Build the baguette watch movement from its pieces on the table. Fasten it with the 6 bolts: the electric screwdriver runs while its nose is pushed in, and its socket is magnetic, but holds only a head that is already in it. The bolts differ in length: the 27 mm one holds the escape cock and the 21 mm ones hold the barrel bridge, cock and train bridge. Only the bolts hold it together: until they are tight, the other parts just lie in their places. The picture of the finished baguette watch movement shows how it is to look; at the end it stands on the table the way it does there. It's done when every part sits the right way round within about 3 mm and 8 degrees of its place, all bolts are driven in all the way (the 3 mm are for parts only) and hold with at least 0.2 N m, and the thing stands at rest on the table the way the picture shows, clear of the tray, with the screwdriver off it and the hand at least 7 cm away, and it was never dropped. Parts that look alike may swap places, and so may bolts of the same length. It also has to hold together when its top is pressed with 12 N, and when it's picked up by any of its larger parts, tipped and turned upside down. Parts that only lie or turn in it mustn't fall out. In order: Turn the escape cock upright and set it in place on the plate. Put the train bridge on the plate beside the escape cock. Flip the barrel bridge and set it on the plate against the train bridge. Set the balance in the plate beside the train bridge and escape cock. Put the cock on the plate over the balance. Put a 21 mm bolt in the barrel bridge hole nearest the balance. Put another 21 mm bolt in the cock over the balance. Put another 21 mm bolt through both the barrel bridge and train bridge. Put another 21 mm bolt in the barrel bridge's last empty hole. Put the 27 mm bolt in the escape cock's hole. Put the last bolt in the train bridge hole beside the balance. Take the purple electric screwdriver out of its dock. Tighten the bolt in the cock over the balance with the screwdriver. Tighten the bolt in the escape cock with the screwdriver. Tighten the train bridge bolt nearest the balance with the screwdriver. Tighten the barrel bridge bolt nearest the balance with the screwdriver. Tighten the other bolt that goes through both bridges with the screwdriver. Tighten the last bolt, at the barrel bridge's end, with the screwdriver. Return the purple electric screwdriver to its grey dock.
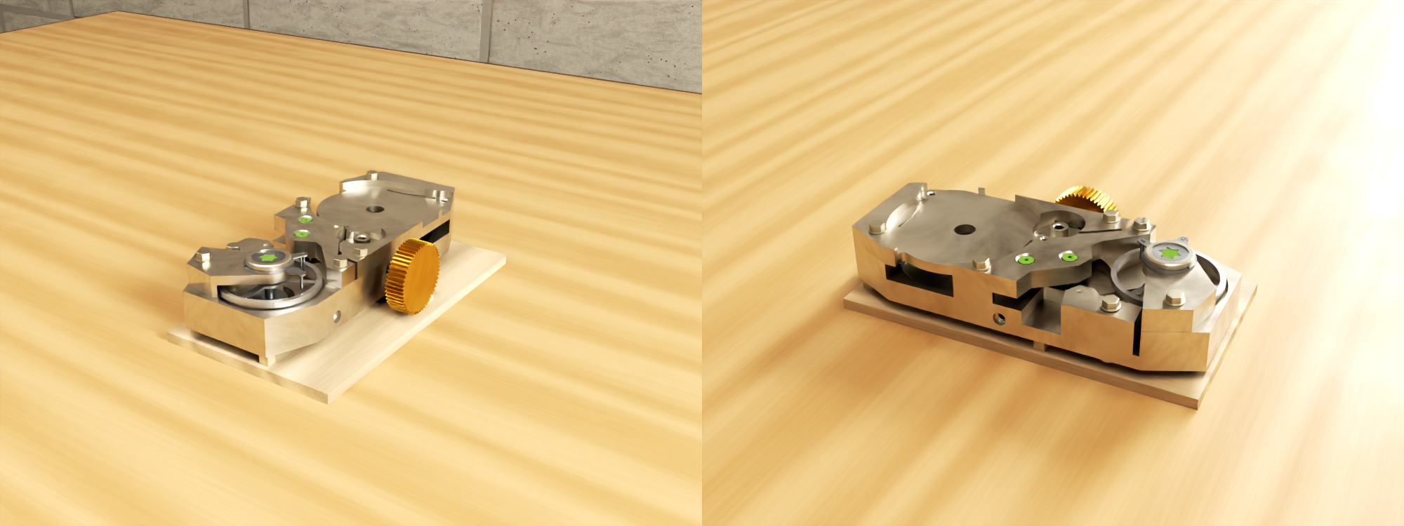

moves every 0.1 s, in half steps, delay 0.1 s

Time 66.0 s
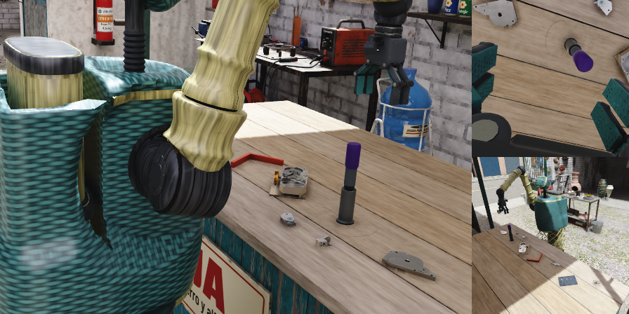C517 R587569613500600500452500588112e516465527

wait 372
Re504490504
R500502500e506482506
Re508476508
Re508476508
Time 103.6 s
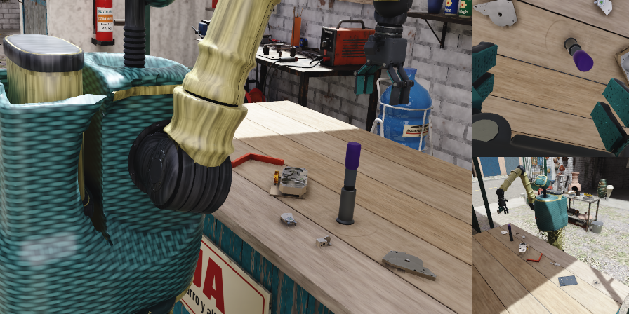C517 R588569613500600500452500588112e517464528

Re510470510
Re512468512
Re512464512
Re514464514
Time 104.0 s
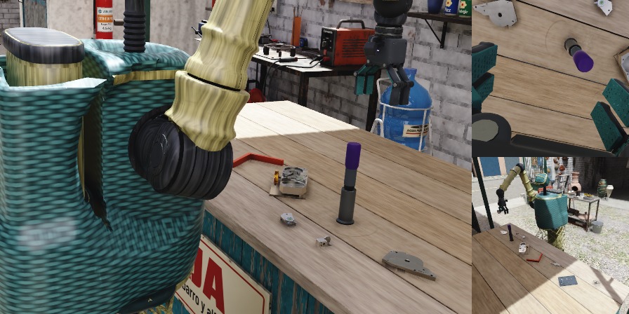C517 R588569613500600500452500588112e519458530

Re514464514
Re514464514
Re514466514
Re512468512
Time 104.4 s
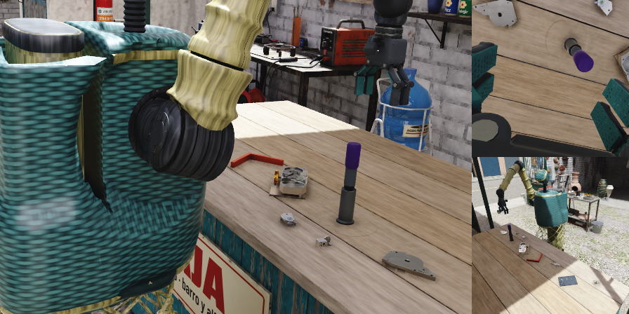C517 R588569613500600500452500588112e522450533

Re512472512
R500498500e510476510
hold
R498498500e504486506
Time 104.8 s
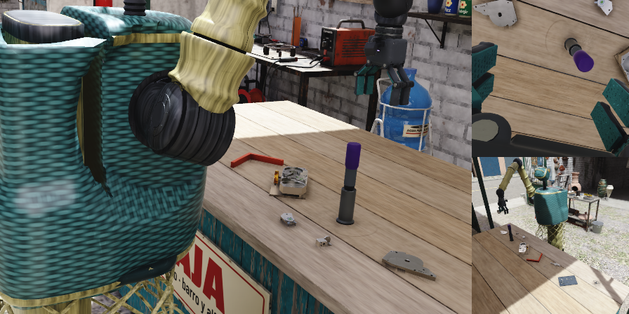C517 R588569613500600500452500588112e525444536

R498498500
hold
hold
hold
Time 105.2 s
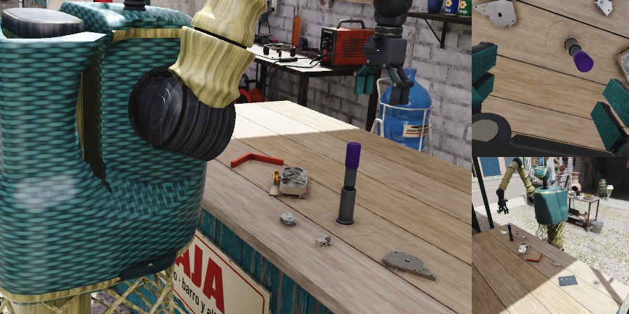C517 R588569613500600500452500588112e525442537

hold
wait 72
R498500500500496500460
R492498498500486500460
R486498494498474502461
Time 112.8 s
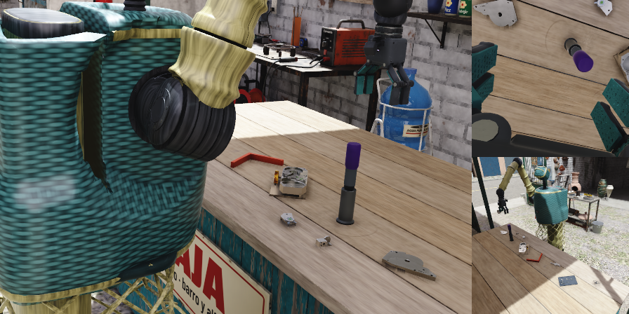C517 R587569613500600500451500587109e525442536

R482498492498466504500
R480498492496462504500
R478496492494462506500
R478496492492464508500
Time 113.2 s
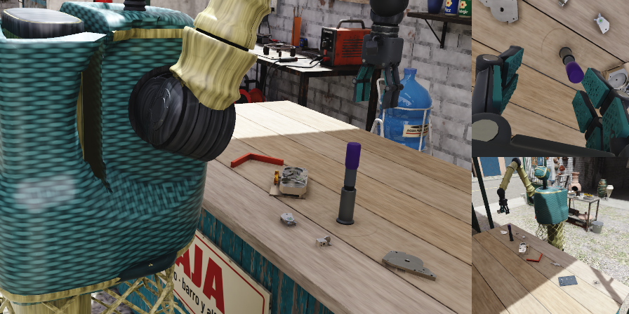C517 R584568612498600498432500574070e529442531

R478496490488466510500
R478496490486466510500
R478496490484466510500
R476496490482468510500
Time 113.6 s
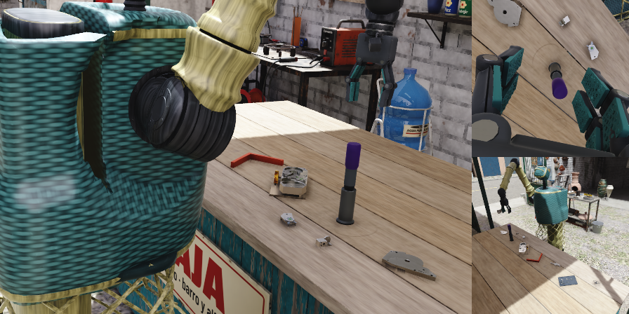C517 R579568610494599489415500553070e533444529

R476498490480470508500
R476498490478470508500
R476496490476470508500
R478494490474472506500
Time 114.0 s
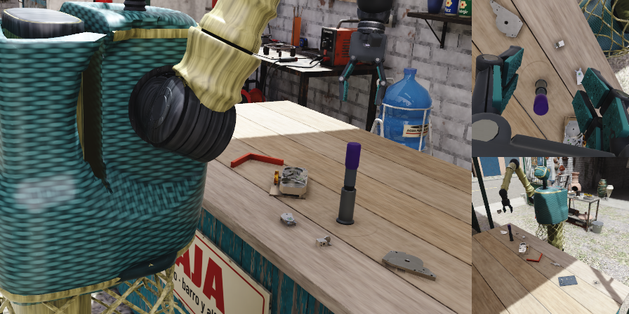C517 R574567607491596473405500532070e534445533

R478496490472474507500
R476496490470476505500e495506546
R478496488470476503500
R478496488470476503500
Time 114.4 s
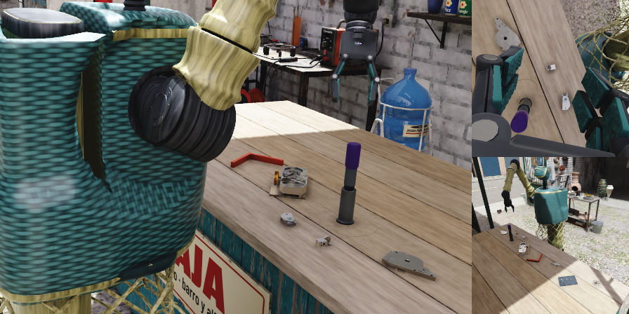C517 R569566605495588453401500512070e533446541

R478500488468476503500
R480504490468478501500
R480510492468478499500
R478514490470476497500
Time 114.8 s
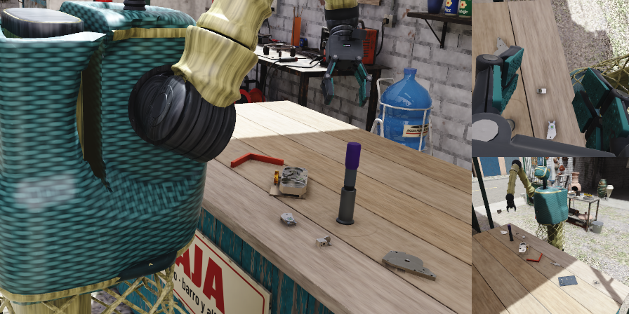C517 R565566603503576435400500495070e529447552

R476524490470476495500
R478536490470478493500e501526560
R480556490472478493500e529540559
R486576490474478494500e551554559
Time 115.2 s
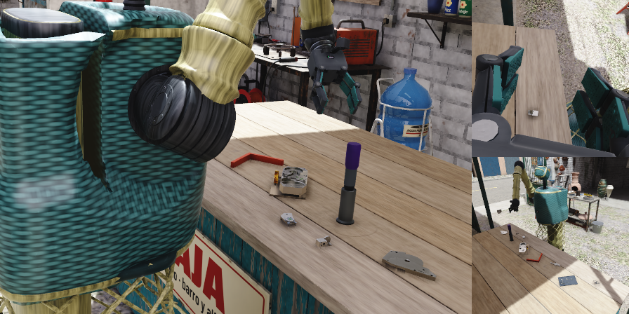C517 R560571601519559421403501477070e525451566

R488590494480484494500e557564565
R490600498488492496500
R496606500e561574557
R500606500e579580539
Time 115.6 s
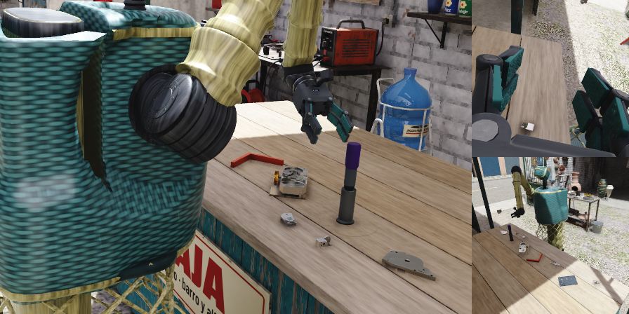C517 R557590599530545416406500466070e535464580

R502606498e563578541
R500604500e565584537
R496604502e571592531
R500604500502498500500e563592529
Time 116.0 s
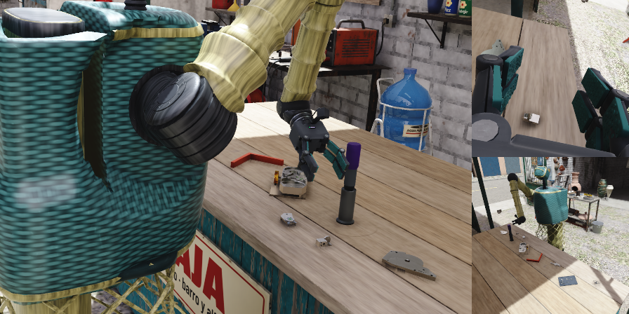C517 R557612599530545416406500466070e550482589

R500600498e566598519
R498588500e554588515
R498568500
R500544500
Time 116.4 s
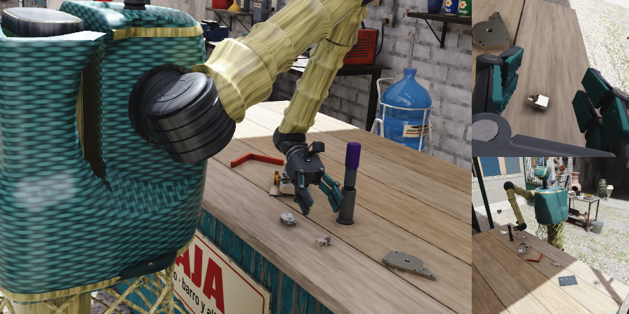C517 R557634599531545416406500466070e563502595

R498520500
R498506500
hold
R500500500
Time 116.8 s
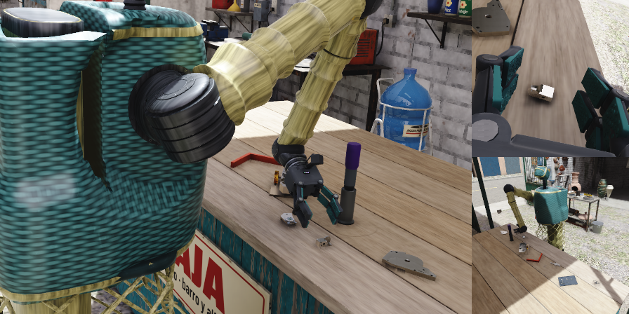C517 R557640599531545416406500466070e563507597

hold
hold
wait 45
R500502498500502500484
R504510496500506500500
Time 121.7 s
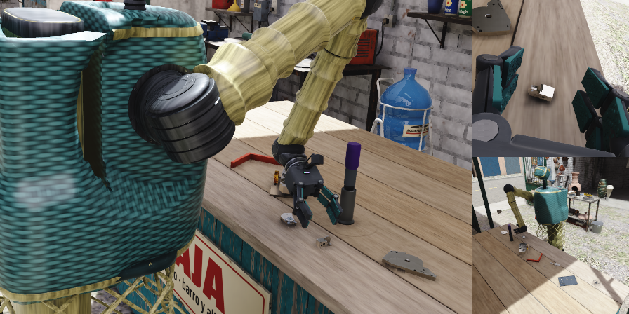C517 R557640599531546416406500466070e563507597

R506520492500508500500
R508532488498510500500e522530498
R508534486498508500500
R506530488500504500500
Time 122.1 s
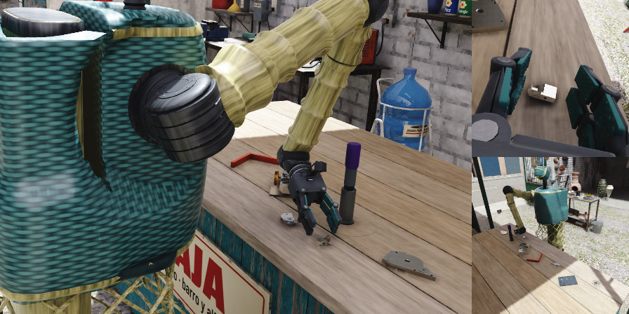C517 R558645597525545414404500472054e566511597

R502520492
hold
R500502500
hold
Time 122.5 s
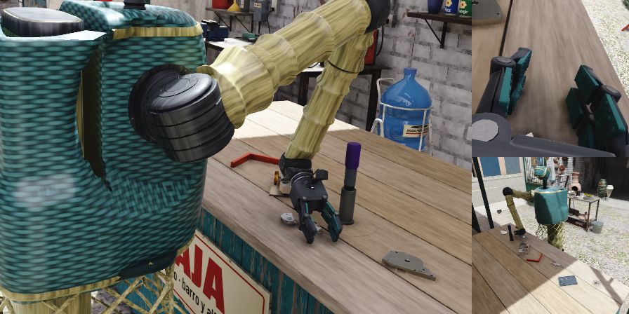C517 R559649596525545414404500472054e568515598

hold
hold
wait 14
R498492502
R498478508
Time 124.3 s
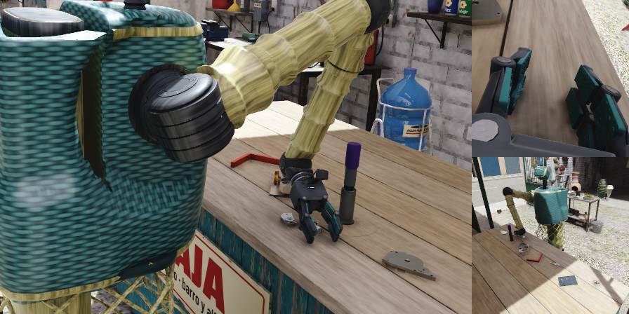C517 R559649596525545414404500472054e568515597

R496460514500500500516e496472488
R494446518
R494444518
R494454514
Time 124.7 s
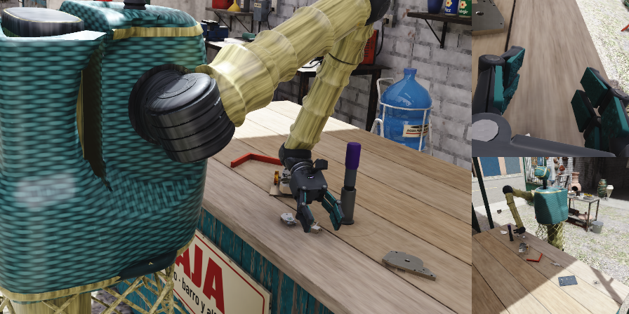C517 R558641599525545414404500472071e566509595

R496470510
R498488504
R500498502
hold
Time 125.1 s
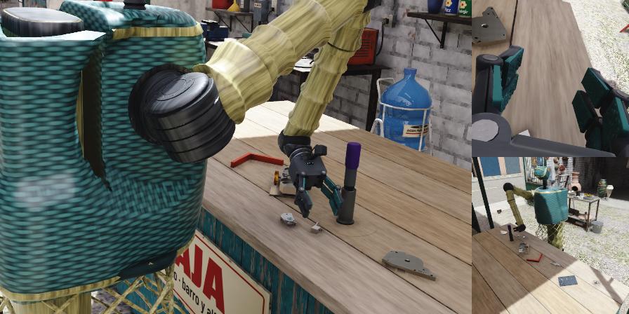C517 R557634601525545414404500472070e564503594

hold
hold
hold
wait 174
R500488500e504494490
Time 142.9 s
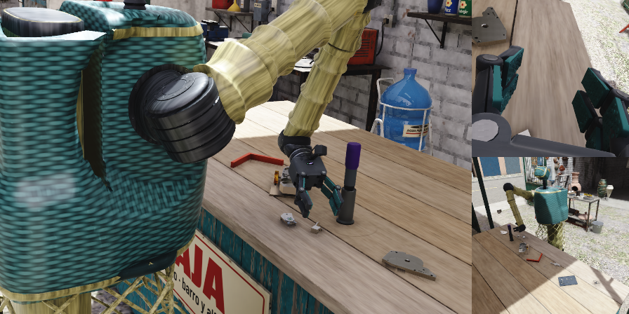C517 R557634601525545414404500472070e564504595

R500472500
R500450498
R500428500e487446468
R498412500
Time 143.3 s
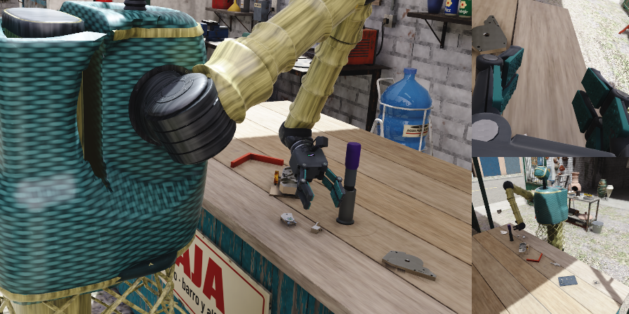C517 R558626601525545414404500472070e563499592

R498404498e483430454
R498398500
R500398500e477432450
R500400500
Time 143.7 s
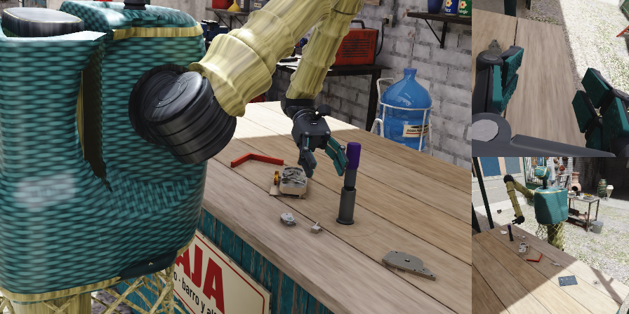C517 R557606601525546415404500472070e559484582

R500398500
R500402500e437426467
R500406500
R498422500
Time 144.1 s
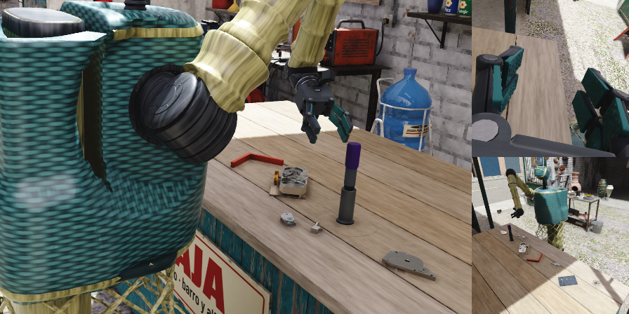C517 R557584601525546415404500472070e551469572

R500444500e462464483
R504470500e464476497
hold
R498498502
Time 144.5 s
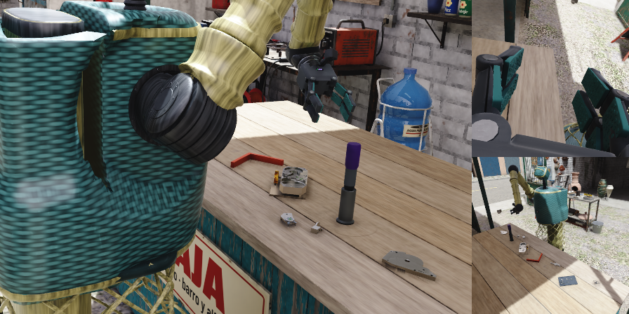C517 R557574601525545414404500472070e542460567

hold
hold
hold
hold
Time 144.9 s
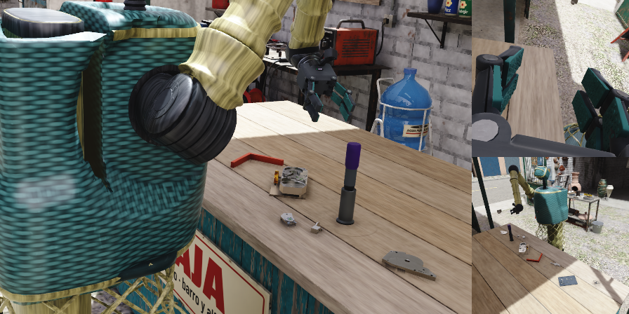C517 R557574601525545414404500472070e541460568

B500500498
R502500496500502500500 B500500494
R504500488 B500500487
R508500480500504500500 B500500480
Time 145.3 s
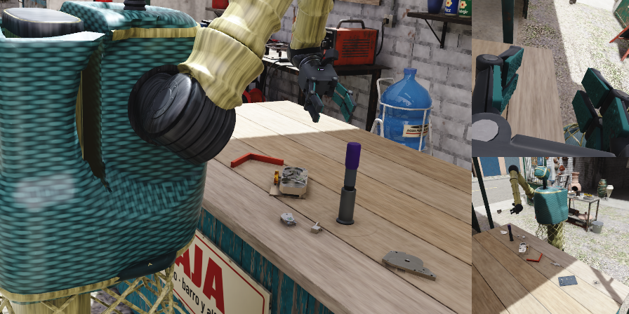C517 R558574599523545414403500474070e541460567

R510500474500506500500 B500500473
R509498472500508500500 B500500466
R507498472500506500500 B500500459
R505500472500506500500 B500500453
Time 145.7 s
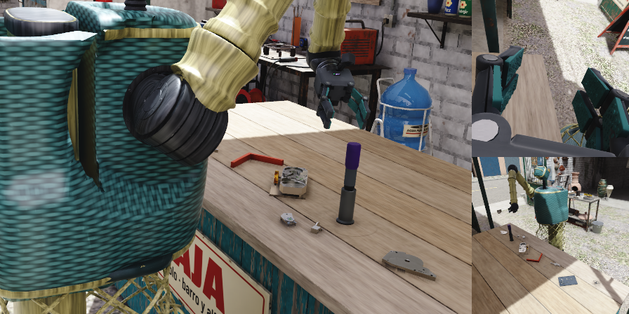C517 R563574583511545411401500487070e543460556

R504500474500506500500 B500500447
R502500476500506500500 B500500441
R502500476500506500500 B500500436
R500500478 B500500432
